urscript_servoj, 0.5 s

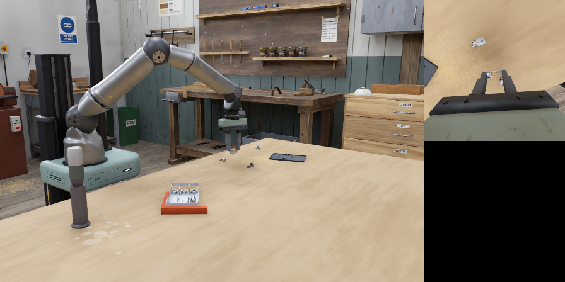R joints -27 45 38 87 -35 59 -79, 412 451 68, 5 -3 -100, -43 -90 1, 33. Torso joints 417. Base. Camera 1280 -787 430, -61 77 -22, 78 62 0
servoj([-0.4744, 0.7925, 0.6605, 1.5229, -0.6112, 1.0276, -1.3777])
rq_move(178)
set_torso([0.417])
set_base([0.000, 0.000, 0.0000])

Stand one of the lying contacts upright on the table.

servoj([-0.0582, 0.9597, 0.8640, 1.4892, -0.3017, 1.1012, -1.7640])
rq_move(184)
set_base([0.000, 0.000, 0.0002])
